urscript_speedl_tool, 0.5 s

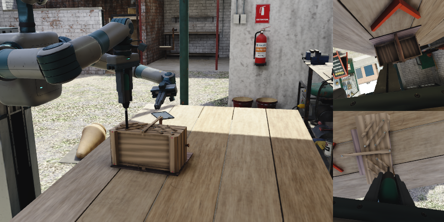R -160 291 1245, 0 100 0, -55 0 -83, 32. L -51 411 1589, -23 33 -92, 95 -14 -29, 2. Base. Camera 1329, 0 26 96, 100 2 0

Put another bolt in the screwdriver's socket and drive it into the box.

speedl(in_tool([0.000, 0.000, 0.000, 0.00, 0.00, 0.00]), a=5) # right
rq_move(210) # right
speedl(in_tool([-0.059, 0.038, 0.149, -0.02, -0.34, -0.20]), a=5) # left
rq_move(255) # left
set_base([0.000, 0.000, 0.000])
